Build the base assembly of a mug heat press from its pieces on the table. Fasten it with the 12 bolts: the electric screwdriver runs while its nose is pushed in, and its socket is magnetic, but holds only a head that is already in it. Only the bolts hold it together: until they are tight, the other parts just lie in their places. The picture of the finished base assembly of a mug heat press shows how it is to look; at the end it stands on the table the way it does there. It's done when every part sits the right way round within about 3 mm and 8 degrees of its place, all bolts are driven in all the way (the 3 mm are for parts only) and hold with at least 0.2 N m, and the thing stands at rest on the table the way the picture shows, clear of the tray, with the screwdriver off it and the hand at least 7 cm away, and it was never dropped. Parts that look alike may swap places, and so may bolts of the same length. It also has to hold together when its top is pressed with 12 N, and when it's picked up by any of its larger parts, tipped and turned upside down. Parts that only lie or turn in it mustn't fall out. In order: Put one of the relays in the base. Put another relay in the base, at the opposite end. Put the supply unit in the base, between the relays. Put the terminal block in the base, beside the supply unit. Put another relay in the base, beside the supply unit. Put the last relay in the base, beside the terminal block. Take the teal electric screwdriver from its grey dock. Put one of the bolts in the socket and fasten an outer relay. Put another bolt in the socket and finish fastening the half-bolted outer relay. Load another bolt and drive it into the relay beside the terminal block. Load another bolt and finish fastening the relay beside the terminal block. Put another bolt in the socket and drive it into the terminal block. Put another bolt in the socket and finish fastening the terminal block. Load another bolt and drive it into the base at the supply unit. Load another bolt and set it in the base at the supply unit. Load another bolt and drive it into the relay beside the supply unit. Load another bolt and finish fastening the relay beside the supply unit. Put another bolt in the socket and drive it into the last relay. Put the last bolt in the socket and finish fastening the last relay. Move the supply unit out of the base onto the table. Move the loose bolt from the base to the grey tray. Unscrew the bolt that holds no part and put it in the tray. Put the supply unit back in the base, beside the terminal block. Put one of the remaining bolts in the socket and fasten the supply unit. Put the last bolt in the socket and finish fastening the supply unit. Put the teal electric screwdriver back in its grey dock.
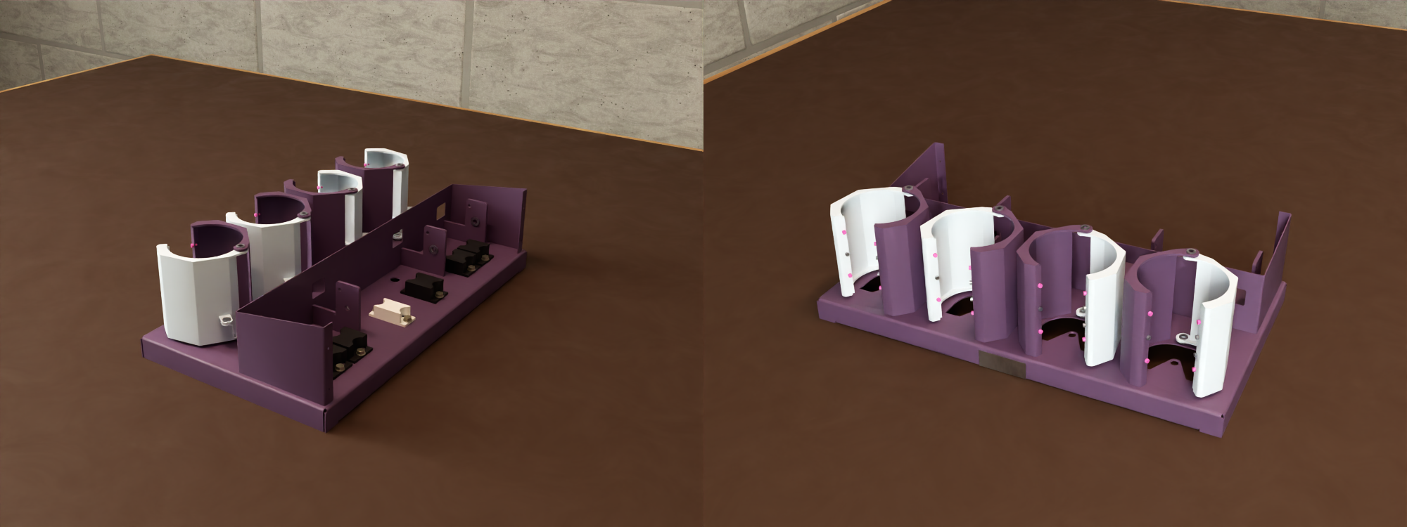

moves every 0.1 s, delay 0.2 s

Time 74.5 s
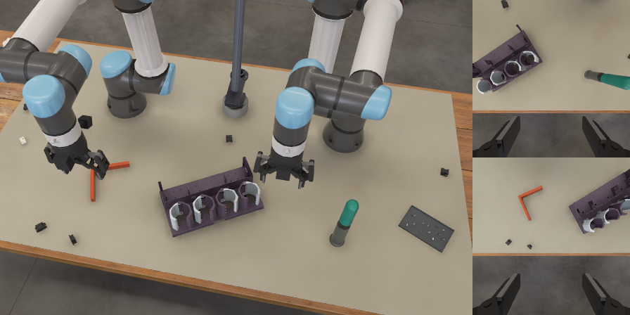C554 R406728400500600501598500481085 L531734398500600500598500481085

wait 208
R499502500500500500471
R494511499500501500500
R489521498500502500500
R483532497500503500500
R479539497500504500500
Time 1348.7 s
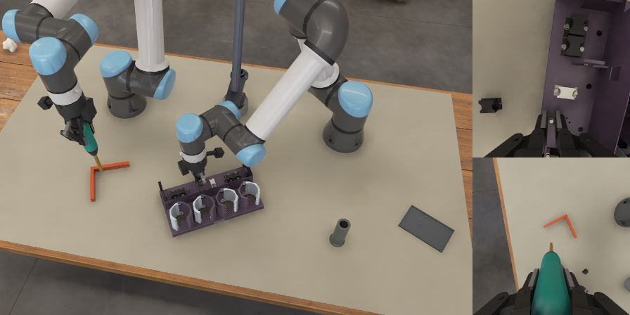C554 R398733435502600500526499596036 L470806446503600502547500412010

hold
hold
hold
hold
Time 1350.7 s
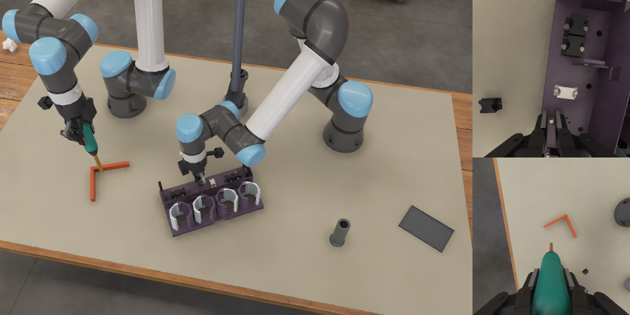C554 R398733435502600500526499596036 L470806446503600502547500412010

hold
hold
hold
hold
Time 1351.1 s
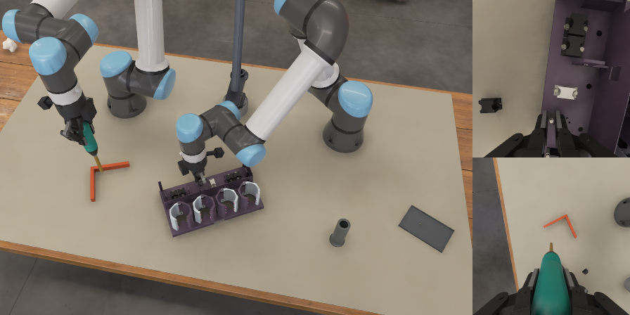C554 R398733435502600500526499596036 L470806446503600502547500412010

hold
hold
hold
hold
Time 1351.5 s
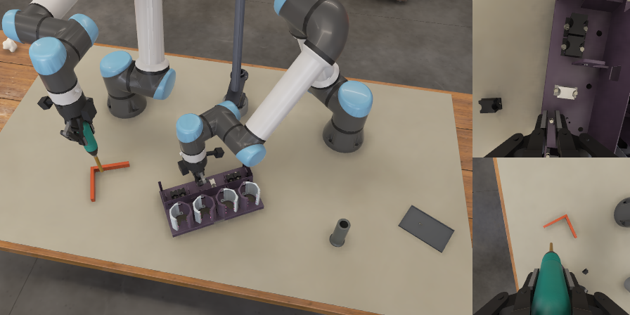C554 R398733435502600500526499596036 L470806446503600502547500412010

hold
hold
hold
hold
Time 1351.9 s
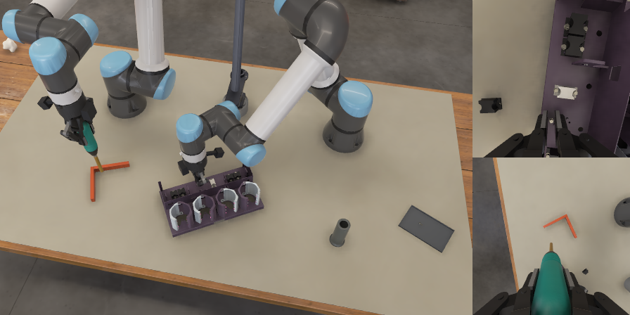C554 R398733435502600500526499596036 L470806446503600502547500412010

hold
hold
hold
hold
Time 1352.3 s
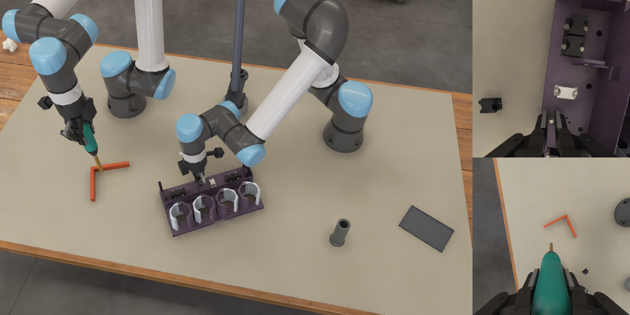C554 R398733435502600500526499596036 L470806446503600502547500412010

hold
hold
hold
hold
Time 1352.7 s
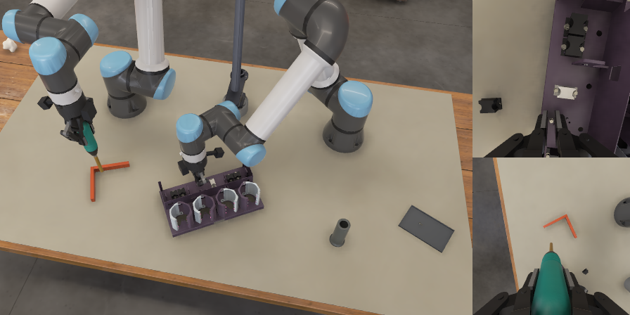C554 R398733435502600500526499596036 L470806446503600502547500412010

hold
hold
hold
hold
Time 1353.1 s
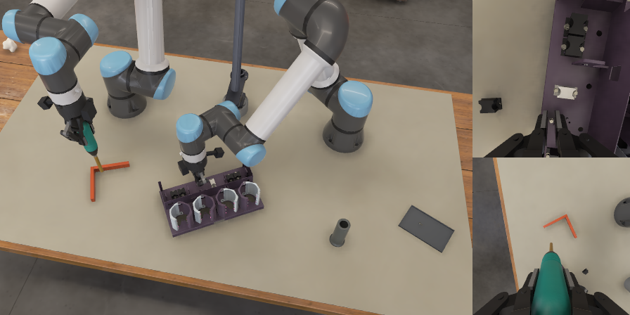C554 R398733435502600500526499596036 L470806446503600502547500412010

hold
hold
hold
hold
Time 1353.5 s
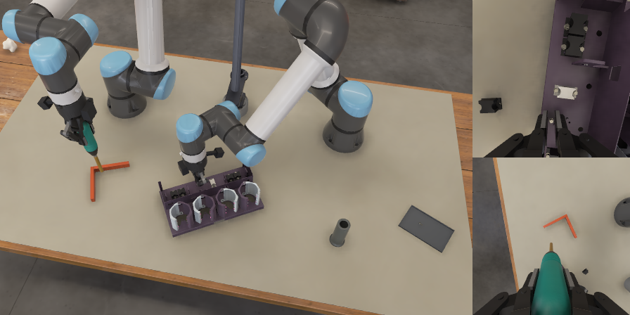C554 R398733435502600500526499596036 L470806446503600502547500412010

L500499500
hold
hold
hold
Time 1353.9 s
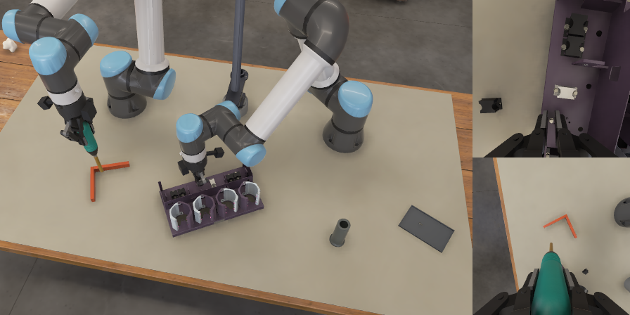C554 R398733435502600500526499596036 L470806446503600502547500412010

hold
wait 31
L500500500500500500503
L500500500500500500503
L500500500500500500497
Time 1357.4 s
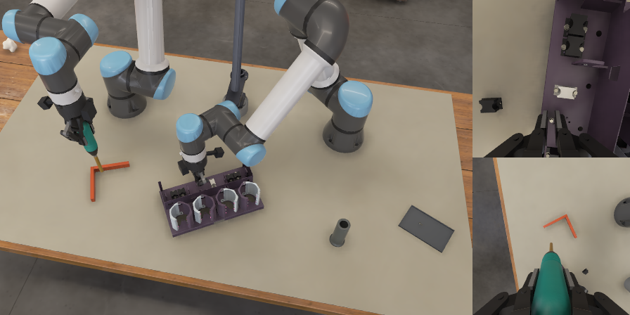C554 R398733435502600500526499596036 L470806446503600502547500412010

hold
hold
hold
hold
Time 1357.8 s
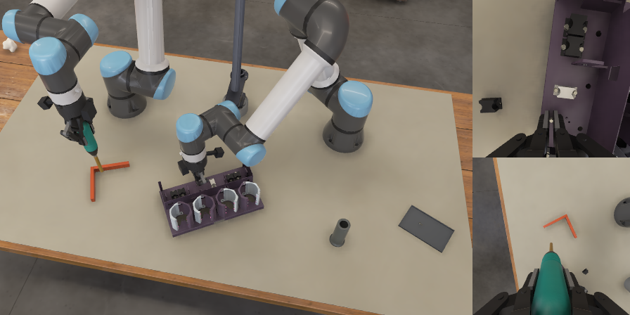C554 R398733435502600500526499596036 L470806446503600501547500412005

hold
hold
hold
hold
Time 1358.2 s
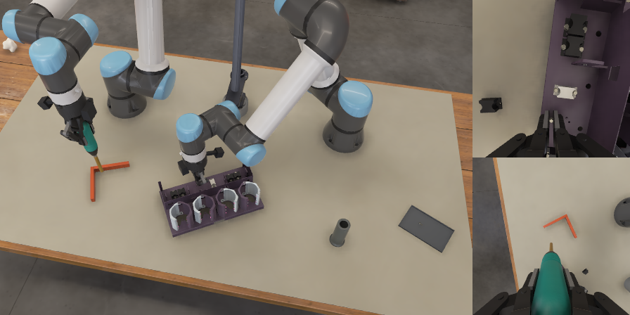C554 R398733435502600500526499596036 L470806446503600502547500412005

hold
hold
L500501500
hold
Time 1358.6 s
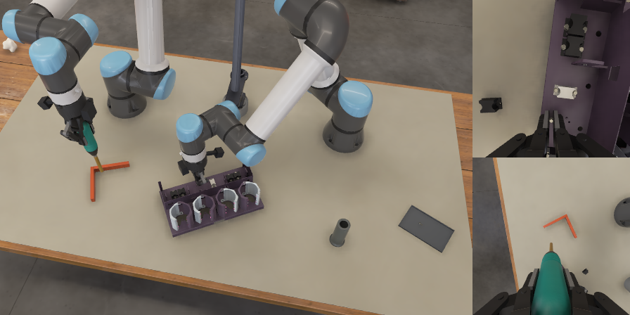C554 R398733435502600500526499596036 L470806446503600502547500412005

L500502500
hold
hold
hold
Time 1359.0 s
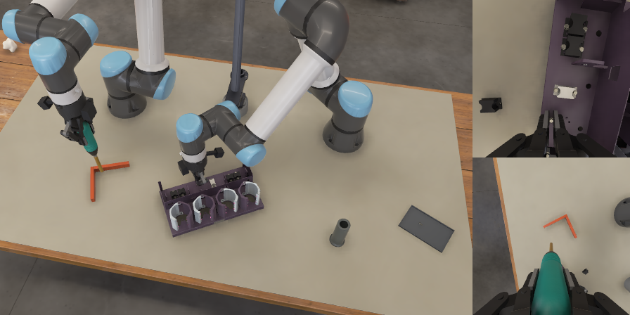C554 R398733435502600500526499596036 L470806446503600502547500412005

hold
hold
hold
hold
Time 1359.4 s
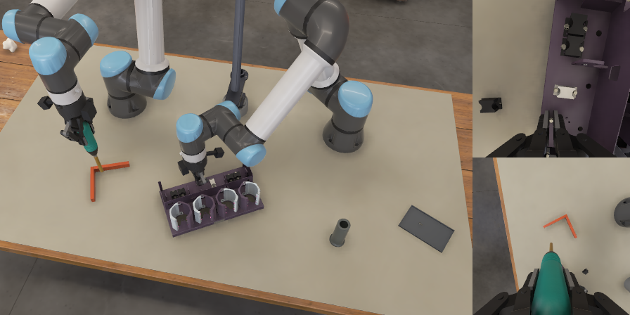C554 R398733435502600500526499596036 L470806446503600502547500412005

hold
hold
hold
hold
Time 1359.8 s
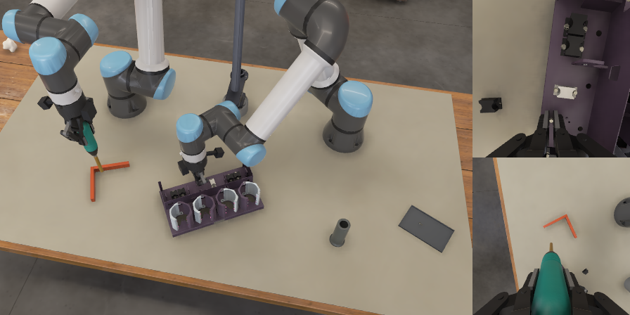C554 R398733435502600500526499596036 L470806446503600502547500412005

hold
hold
hold
hold
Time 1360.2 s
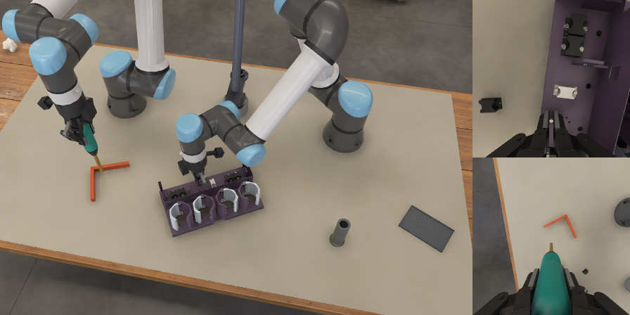C554 R398733435502600500526499596036 L470806446503600502547500412005

hold
hold
hold
hold
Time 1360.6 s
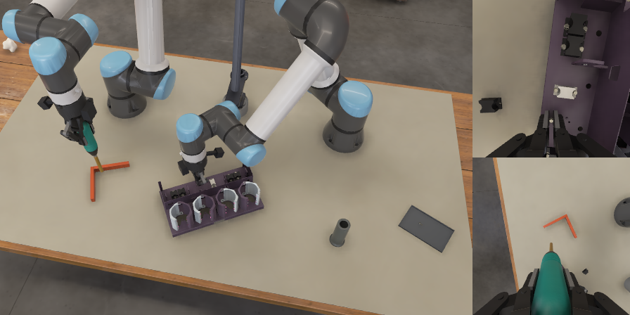C554 R398733435502600500526499596036 L470806446503600502547500412005

hold
hold
hold
hold
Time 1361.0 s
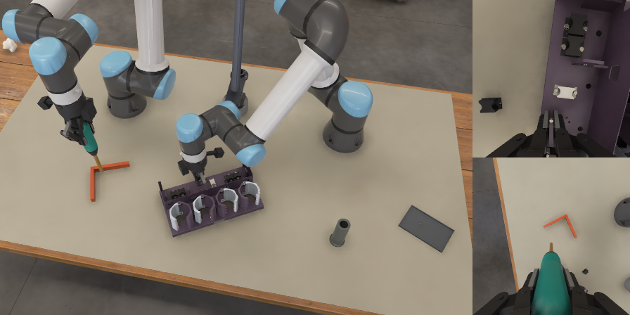C554 R398733435502600500526499596036 L470806446503600502547500412005

hold
hold
hold
hold
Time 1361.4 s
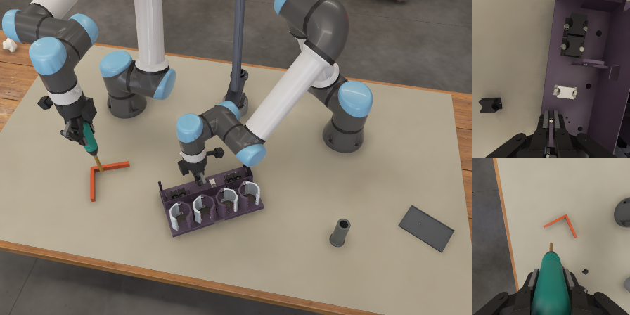C554 R398733435502600500526499596036 L470806446503600502547500412005

hold
hold
hold
hold
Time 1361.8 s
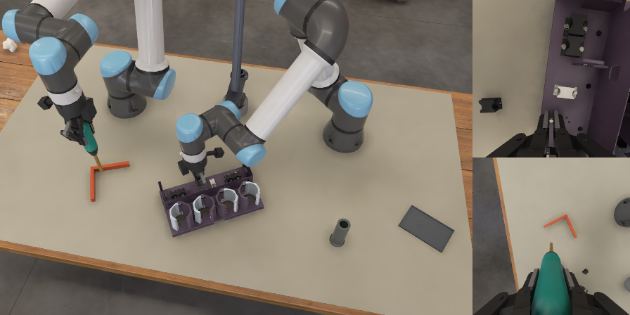C554 R398733435502600500526499596036 L470806446503600502547500412005

hold
hold
hold
hold
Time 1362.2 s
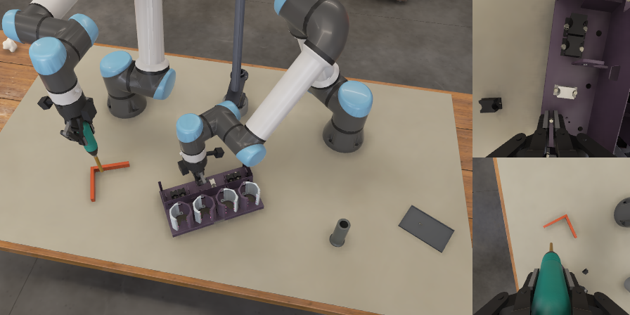C554 R398733435502600500526499596036 L470806446503600502547500412005

hold
L500501501
hold
L500500501
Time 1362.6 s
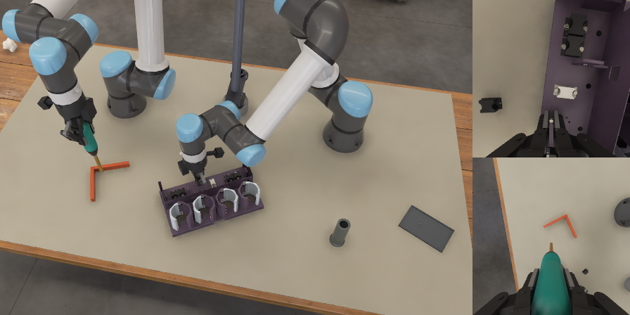C554 R398733435502600500526499596036 L470806446503600502547500412005

L500499500500500500506
hold
hold
hold
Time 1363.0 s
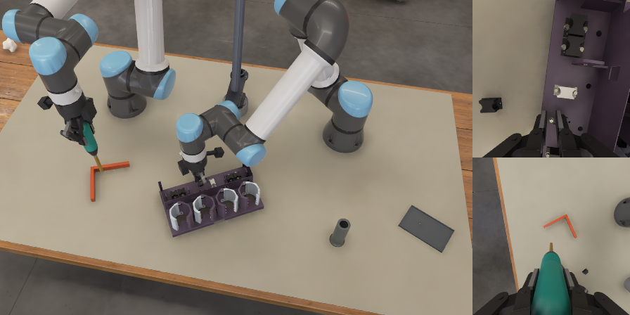C554 R398733435502600500526499596036 L470806446503600501547500412012

hold
L500499500
L500496500
L500494500
L500493500
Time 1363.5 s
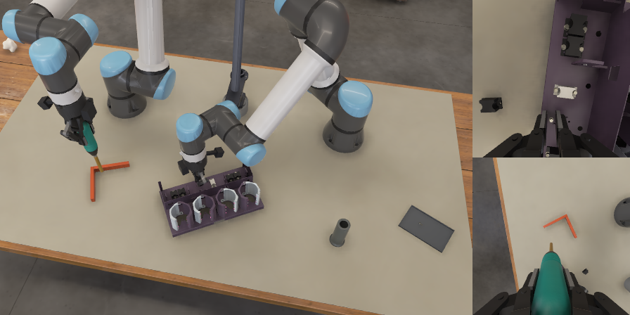C554 R398733435502600500526499596036 L470806446503600501547500412012

L500495500
hold
hold
hold
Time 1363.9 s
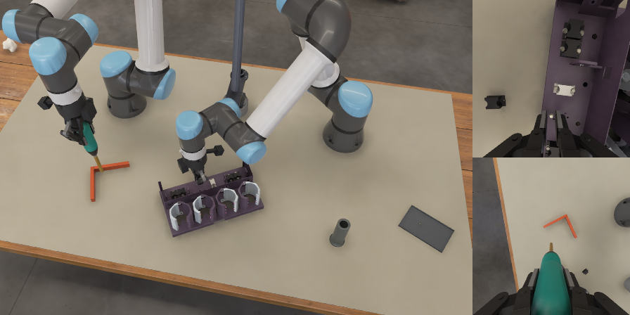C554 R398733435502600500526499596036 L470803446503600501547500412012

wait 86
L500498500
L500489500
L500478500500500500512
L500470501497498503500
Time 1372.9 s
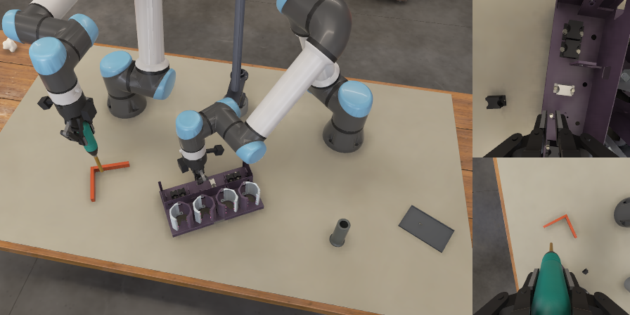C554 R398733435502600500526499596036 L470802446503600501547500412012

L501469502493496506500
L504475506484490514500
L506485509476485523500
L508491512473483529500
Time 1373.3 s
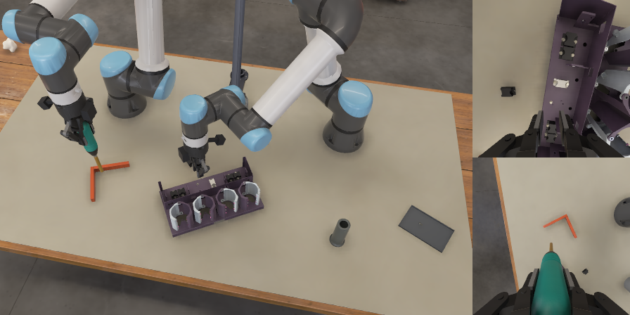C554 R398733435502600500526499596036 L471790446496600493551496414024

R501499500500499500500 L508494512474483532500
R510500502500494500500 L506500509479487528500
R522501504500486501500 L505509507484490522500
R536501506500477501500 L502514503491494513500
